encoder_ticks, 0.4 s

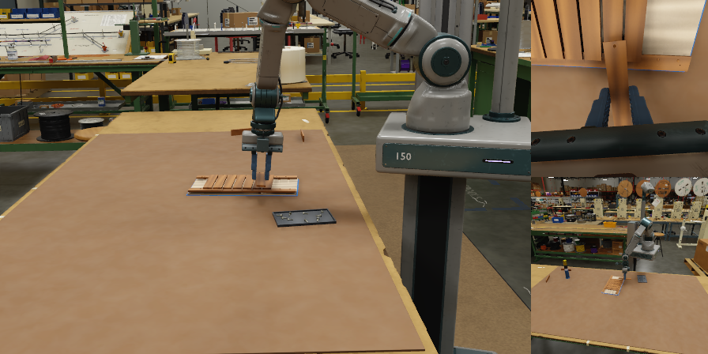R joints 79 56 -29 111 65 28 5, -29 -468 67, 3 -7 -100, -33 94 -7, 24. Torso joints 610. Base. Camera 1535 27 547, -92 -28 -28, -29 96 -2
2943,2682,1720,3312,2787,2371,2100,24,610,0,0,2048

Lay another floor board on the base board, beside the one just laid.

3056,2698,1704,3292,2790,2393,2052,20,610,0,0,2048
